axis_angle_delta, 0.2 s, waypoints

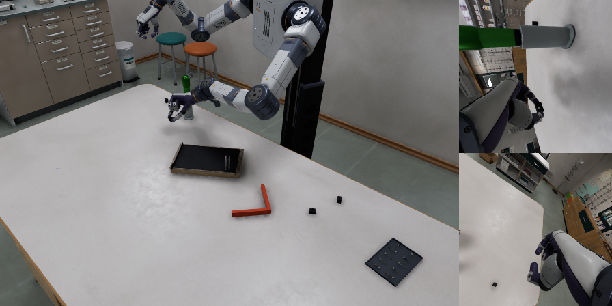R 549 -300 340, 0 0 -100, 99 17 0, 9, tips 17 30 106, 18 65 108, 6 44 74, -10 40 66, -21 39 59. L 547 -17 82, 74 20 -64, -26 96 0, 8, tips 15 -31 124, 15 -62 125, 7 -45 63, -10 -43 56, -22 -42 51. Base. Camera 840 1300 856, -32 -74 -59, -92 39 0

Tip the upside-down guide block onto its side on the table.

right position: -0.1 0.0 0.1; rotation: -0.01 0.16 -0.99 0.9; gripper: 1.0; thumb: 0.1 0.0 0.1; index: 0.0 0.1 0.0; middle: 0.0 0.0 0.0; ring: 0.0 0.1 0.0; little: 0.0 -0.1 0.0
left position: 0.0 0.0 0.2; rotation: -0.43 0.89 0.14 1.9; gripper: 0.0; thumb: 0.1 -1.1 -0.3; index: 0.1 1.0 -0.3; middle: 0.0 0.0 0.0; ring: 0.0 0.0 0.0; little: 0.1 0.1 0.1
base: 0.0 0.1 0.0
